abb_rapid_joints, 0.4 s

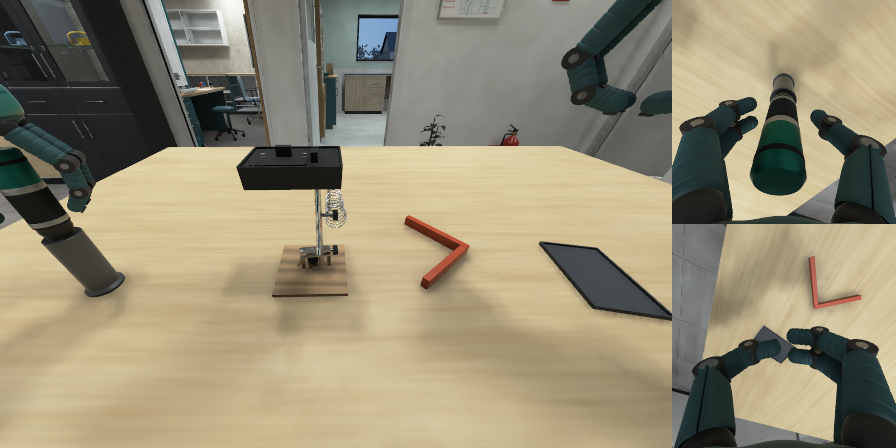R joints 71 70 -43 114 93 -104 29, 415 -259 250, 0 -2 -100, 87 50 -1, 6, tips 0 -12 129, 12 11 131, -12 11 131. L joints 74 85 -72 105 94 -76 -22, 433 369 147, -1 -1 -100, -51 86 0, 59, tips 0 39 145, 12 -38 147, -12 -38 146. Torso joints 476. Base. Head 0 35. Camera 196 0 285, 82 0 -57, 0 -100 0
T_ROB_R: MoveAbsJ [71.4,70.4,-43.1,114.1,92.9,-104.3,28.9], vmax, fine, tool0;
T_ROB_R: g_MoveTo 5.8;
T_ROB_R: Set_thumb [0.0,-11.9,129.3];
T_ROB_R: Set_index [11.5,10.8,130.9];
T_ROB_R: Set_middle [-11.5,11.2,130.7];
T_ROB_L: MoveAbsJ [74.2,84.9,-72.1,105.2,93.6,-76.2,-22.4], vmax, fine, tool0;
T_ROB_L: g_MoveTo 59.4;
T_ROB_L: Set_thumb [0.0,38.8,145.5];
T_ROB_L: Set_index [11.5,-37.7,146.7];
T_ROB_L: Set_middle [-11.5,-37.6,146.2];
Set_torso [475.6];
Set_base [0.0,0.0,0.0];
Set_head [0.1,35.1];

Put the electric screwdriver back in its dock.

T_ROB_R: g_MoveTo 6.3;
T_ROB_R: Set_thumb [0.0,-11.5,129.2];
T_ROB_R: Set_index [11.5,10.5,130.8];
T_ROB_R: Set_middle [-11.5,11.4,131.0];
T_ROB_L: MoveAbsJ [75.9,85.9,-70.8,105.6,95.3,-78.8,-22.4], vmax, fine, tool0;
T_ROB_L: g_MoveTo 60.4;
T_ROB_L: Set_thumb [0.0,39.1,145.5];
T_ROB_L: Set_index [11.5,-38.1,146.8];
T_ROB_L: Set_middle [-11.5,-37.4,146.1];
Set_base [0.2,0.0,0.0];
